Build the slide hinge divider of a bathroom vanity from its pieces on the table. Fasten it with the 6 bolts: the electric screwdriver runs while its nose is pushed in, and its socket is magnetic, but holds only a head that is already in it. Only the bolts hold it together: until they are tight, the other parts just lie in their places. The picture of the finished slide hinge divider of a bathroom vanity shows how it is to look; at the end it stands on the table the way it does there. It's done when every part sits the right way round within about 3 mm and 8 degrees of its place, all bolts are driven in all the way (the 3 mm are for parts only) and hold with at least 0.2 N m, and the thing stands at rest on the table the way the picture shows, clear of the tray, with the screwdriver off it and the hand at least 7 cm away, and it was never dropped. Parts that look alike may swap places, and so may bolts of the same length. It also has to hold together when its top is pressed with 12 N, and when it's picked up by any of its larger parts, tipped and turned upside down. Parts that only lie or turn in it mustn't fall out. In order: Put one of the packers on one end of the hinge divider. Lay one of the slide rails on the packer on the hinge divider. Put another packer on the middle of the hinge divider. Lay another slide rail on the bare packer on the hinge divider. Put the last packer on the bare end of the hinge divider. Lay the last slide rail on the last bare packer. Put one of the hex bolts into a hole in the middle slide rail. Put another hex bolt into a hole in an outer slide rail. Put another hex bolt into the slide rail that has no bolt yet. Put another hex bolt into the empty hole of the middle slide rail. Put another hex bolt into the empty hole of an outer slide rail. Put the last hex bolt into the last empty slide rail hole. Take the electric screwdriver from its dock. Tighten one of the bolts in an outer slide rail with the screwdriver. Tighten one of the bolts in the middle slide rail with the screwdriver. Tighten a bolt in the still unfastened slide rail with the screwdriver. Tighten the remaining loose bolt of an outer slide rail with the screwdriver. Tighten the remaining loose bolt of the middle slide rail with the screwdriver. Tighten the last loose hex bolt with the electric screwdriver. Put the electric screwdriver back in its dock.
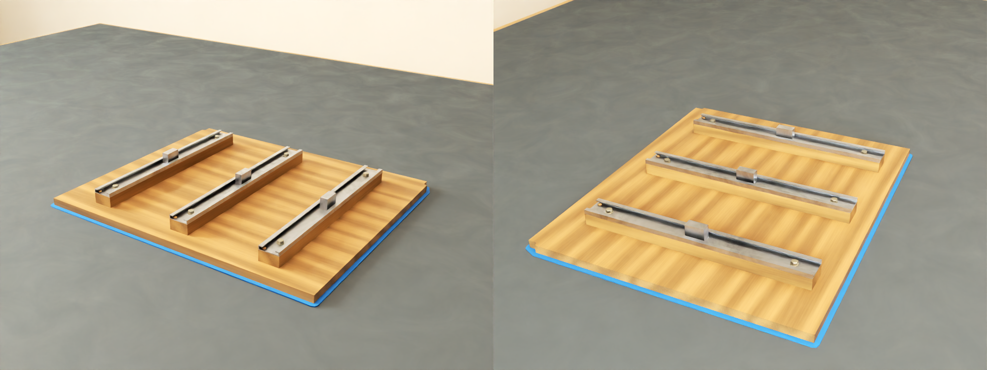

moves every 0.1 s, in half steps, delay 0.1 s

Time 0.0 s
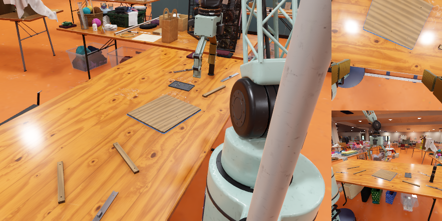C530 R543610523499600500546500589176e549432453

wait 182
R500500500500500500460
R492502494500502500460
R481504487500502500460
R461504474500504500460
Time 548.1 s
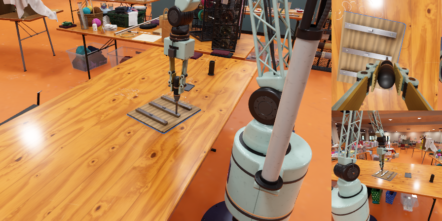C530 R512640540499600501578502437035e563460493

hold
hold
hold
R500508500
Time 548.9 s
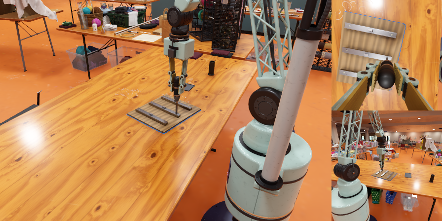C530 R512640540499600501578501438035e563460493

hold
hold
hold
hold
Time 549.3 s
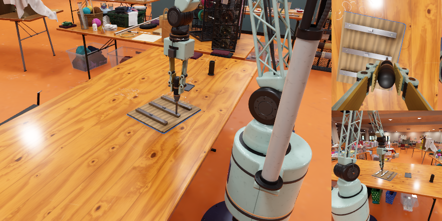C530 R512640540499600501578501437035e563460493

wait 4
R502504499
R501500498
R501494498
R499488498
R502478499
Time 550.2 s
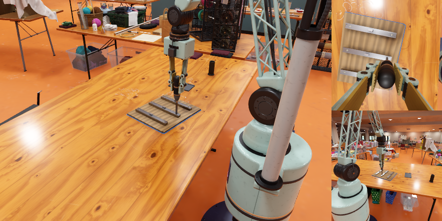C530 R512639540499600502578502437035e564459492

R505464503
R513464517
R526474532
R542484548
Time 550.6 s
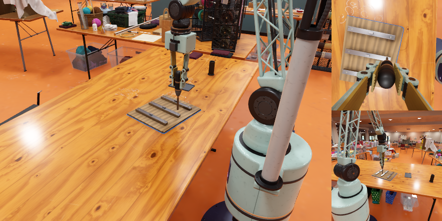C530 R516632543499600501578501438035e569458489

R552492559
R554500561
R548506554
R534506536
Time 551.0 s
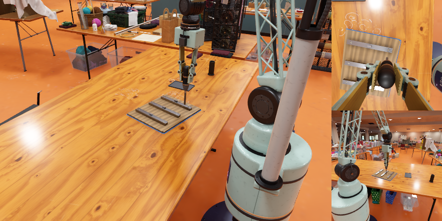C530 R526631555498600500578501437035e572458493

R520506519
R508504506
R501504502
R498502501
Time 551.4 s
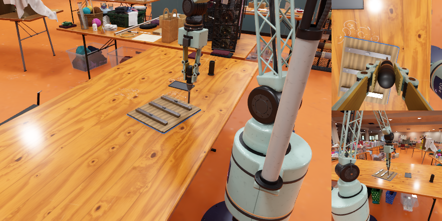C530 R529633559500600501578501437035e572459496

R500502500
hold
R500500500
hold
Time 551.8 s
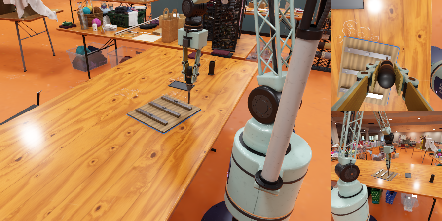C530 R529634559500600501578501437035e572459497

hold
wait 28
R500500500
R500502500
R498504501
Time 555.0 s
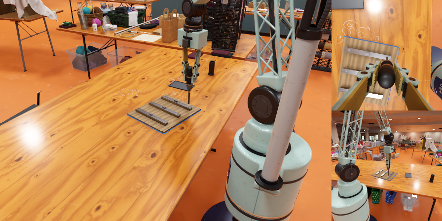C530 R529634559500600501578501437035e572459497

R498504501
R500504500
R500504500
R500504500
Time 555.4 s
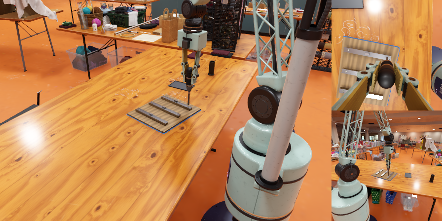C530 R529636559500600501578501437035e571460498

R500504500
R500504500
R500504500
hold
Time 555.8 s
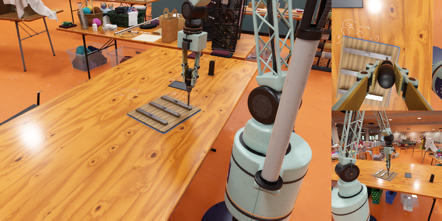C530 R529637559500600501578501437035e570460499

R500502500
R500504500
R500506500
hold
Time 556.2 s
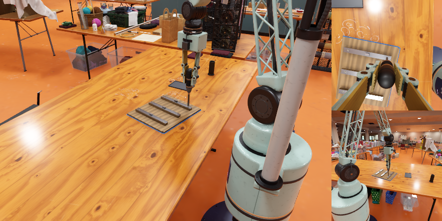C530 R529637559500600501578501437035e570460499

R500504500
R500506500
hold
hold
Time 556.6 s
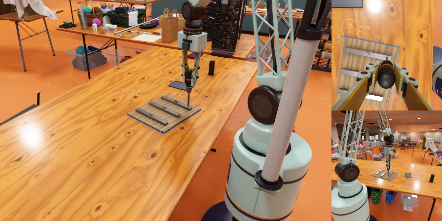C530 R529637559500600501578501437035e570460500

hold
R502506499
R500508500
hold
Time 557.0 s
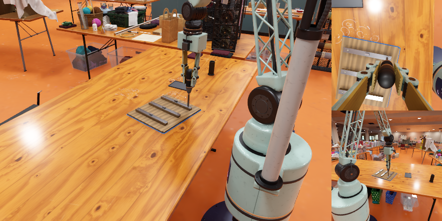C530 R529638559500600501578501437035e570460500

hold
R500504500
R500506500
hold
